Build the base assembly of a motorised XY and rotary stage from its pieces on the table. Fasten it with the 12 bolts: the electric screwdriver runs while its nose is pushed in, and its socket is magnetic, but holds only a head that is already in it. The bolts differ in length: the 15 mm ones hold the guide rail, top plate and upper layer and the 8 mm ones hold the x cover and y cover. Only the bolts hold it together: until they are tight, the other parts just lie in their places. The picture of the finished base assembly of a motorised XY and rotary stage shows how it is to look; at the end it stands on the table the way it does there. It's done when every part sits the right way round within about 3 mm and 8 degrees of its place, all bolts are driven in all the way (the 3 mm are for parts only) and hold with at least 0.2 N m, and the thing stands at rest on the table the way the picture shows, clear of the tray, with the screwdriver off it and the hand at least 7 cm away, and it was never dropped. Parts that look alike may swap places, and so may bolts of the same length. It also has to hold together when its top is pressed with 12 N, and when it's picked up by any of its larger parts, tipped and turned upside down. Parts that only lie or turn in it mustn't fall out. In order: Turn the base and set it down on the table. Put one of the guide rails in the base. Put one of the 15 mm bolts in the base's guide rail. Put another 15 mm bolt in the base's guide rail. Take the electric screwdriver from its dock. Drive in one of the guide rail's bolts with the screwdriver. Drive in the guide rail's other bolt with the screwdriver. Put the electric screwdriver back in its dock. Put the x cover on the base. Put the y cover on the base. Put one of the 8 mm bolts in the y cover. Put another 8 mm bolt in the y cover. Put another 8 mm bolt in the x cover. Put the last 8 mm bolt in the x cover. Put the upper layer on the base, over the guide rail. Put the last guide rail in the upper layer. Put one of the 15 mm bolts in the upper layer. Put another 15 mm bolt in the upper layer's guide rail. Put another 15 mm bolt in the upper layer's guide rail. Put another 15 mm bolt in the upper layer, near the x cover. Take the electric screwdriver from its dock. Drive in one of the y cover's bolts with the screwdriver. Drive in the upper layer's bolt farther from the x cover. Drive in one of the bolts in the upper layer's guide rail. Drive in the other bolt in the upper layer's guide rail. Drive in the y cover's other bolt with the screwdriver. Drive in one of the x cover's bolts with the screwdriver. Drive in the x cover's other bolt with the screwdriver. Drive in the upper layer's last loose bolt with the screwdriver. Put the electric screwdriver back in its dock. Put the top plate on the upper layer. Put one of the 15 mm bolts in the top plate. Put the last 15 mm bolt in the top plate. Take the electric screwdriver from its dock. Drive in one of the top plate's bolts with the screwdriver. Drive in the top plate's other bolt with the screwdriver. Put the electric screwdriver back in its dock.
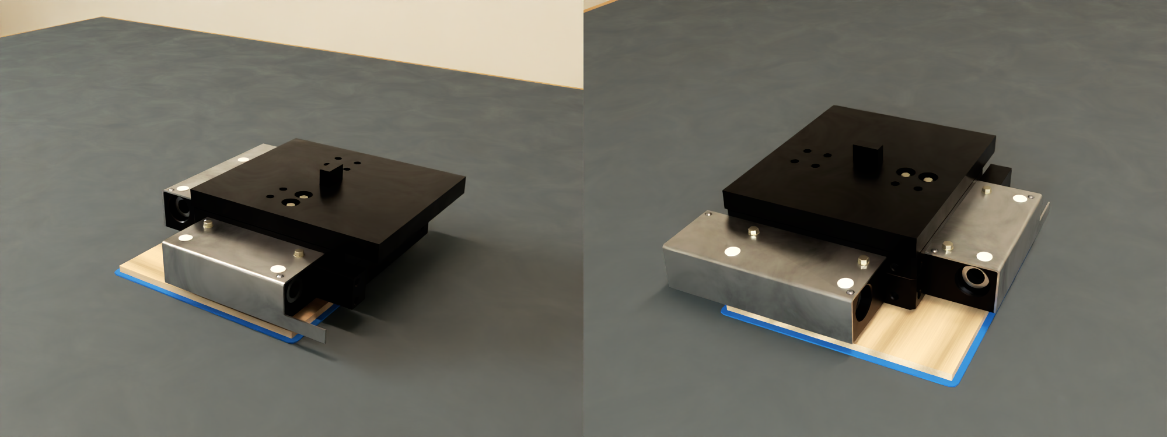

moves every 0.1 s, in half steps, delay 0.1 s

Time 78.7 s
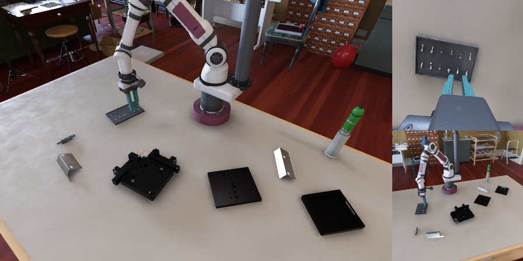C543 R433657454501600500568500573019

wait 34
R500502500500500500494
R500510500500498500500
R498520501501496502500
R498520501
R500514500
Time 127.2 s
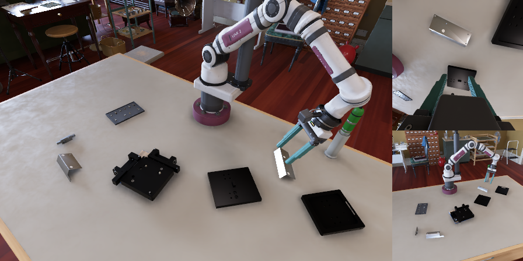C543 R575629365466594502524511403050

R612484531505482463500
R612484532505482463500
R614484536507482462500
R614484538508482464500
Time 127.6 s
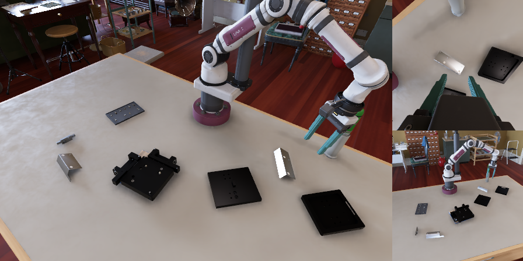C543 R602626373493600504541506409050

R608486540508482466500
R600488540506484467500
R578492535504488474500
R552494526505492482500
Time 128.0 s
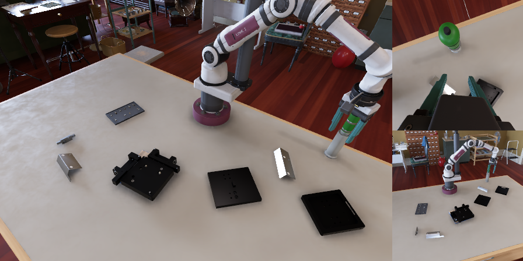C543 R622623381513599508552500414050

R527496513
R511498503501498496500
hold
R500500500
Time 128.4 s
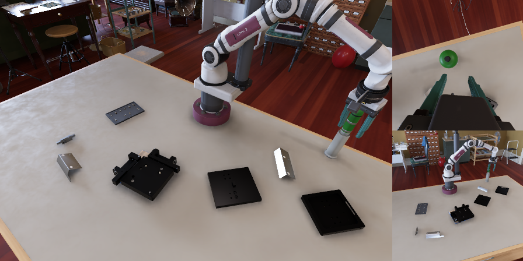C543 R626622383517598510554499416050

hold
hold
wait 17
R500502506497500503500
R500506513495502510500
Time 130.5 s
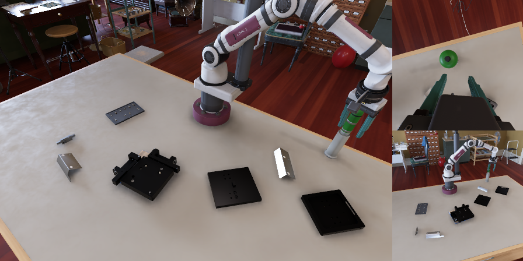C543 R626622383517598510553499415050

R502508520490502516500
R503510524487502519500
R503508524489500518500
R506506521491500513500
